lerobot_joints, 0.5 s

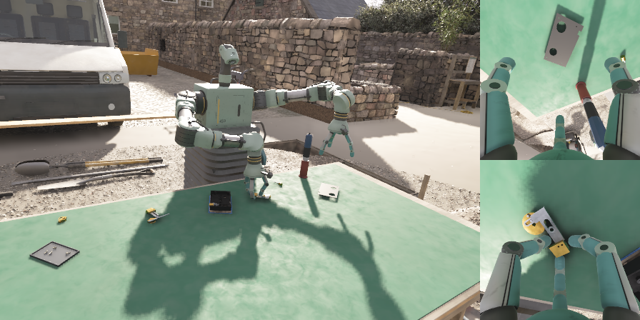R joints 82 25 -96 103 -130 94 -21, 482 -60 18, 7 7 -100, -29 -95 -9, 34, tips 0 -25 147, 21 12 146, -22 12 147. L joints 112 48 -108 85 -110 109 -89, 539 330 199, -1 0 -100, 0 -100 0, 142, tips 0 82 147, 71 -41 147, -71 -41 147. Torso joints 278. Base. Camera 1523 -789 650, -80 49 -35, 50 86 7
{"right_j1.pos": 82.3, "right_j2.pos": 24.8, "right_j3.pos": -95.6, "right_j4.pos": 103.1, "right_j5.pos": -130.3, "right_j6.pos": 93.6, "right_j7.pos": -21.3, "right_grip.pos": 24, "right_thumb_x.pos": 0.0, "right_thumb_y.pos": -25.0, "right_thumb_z.pos": 146.8, "right_index_x.pos": 21.4, "right_index_y.pos": 12.0, "right_index_z.pos": 146.4, "right_middle_x.pos": -21.6, "right_middle_y.pos": 12.2, "right_middle_z.pos": 146.6, "left_j1.pos": 111.9, "left_j2.pos": 47.6, "left_j3.pos": -108.2, "left_j4.pos": 85.4, "left_j5.pos": -110.3, "left_j6.pos": 108.6, "left_j7.pos": -89.4, "left_grip.pos": 100, "left_thumb_x.pos": 0.0, "left_thumb_y.pos": 82.0, "left_thumb_z.pos": 146.6, "left_index_x.pos": 71.1, "left_index_y.pos": -41.0, "left_index_z.pos": 146.5, "left_middle_x.pos": -71.1, "left_middle_y.pos": -41.0, "left_middle_z.pos": 146.5, "t1.pos": 277.9, "forward.pos": 0.0, "left.pos": 0.0, "turn_left.pos": 0.0}

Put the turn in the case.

{"right_j1.pos": 82.2, "right_j2.pos": 24.8, "right_j3.pos": -95.6, "right_j4.pos": 103.1, "right_j5.pos": -130.3, "right_j6.pos": 93.6, "right_j7.pos": -21.3, "right_grip.pos": 4, "right_thumb_x.pos": 0.0, "right_thumb_y.pos": -2.8, "right_thumb_z.pos": 136.6, "right_index_x.pos": -4.0, "right_index_y.pos": -2.2, "right_index_z.pos": 131.9, "right_middle_x.pos": 4.4, "right_middle_y.pos": -2.8, "right_middle_z.pos": 131.7, "left_j1.pos": 111.9, "left_j2.pos": 47.5, "left_j3.pos": -108.2, "left_j4.pos": 85.5, "left_j5.pos": -110.4, "left_j6.pos": 108.6, "left_j7.pos": -89.3, "left_grip.pos": 100, "left_thumb_x.pos": 0.0, "left_thumb_y.pos": 82.0, "left_thumb_z.pos": 146.6, "left_index_x.pos": 71.1, "left_index_y.pos": -41.0, "left_index_z.pos": 146.5, "left_middle_x.pos": -71.1, "left_middle_y.pos": -41.0, "left_middle_z.pos": 146.5, "t1.pos": 277.9, "forward.pos": 0.0, "left.pos": 0.0, "turn_left.pos": 0.0}
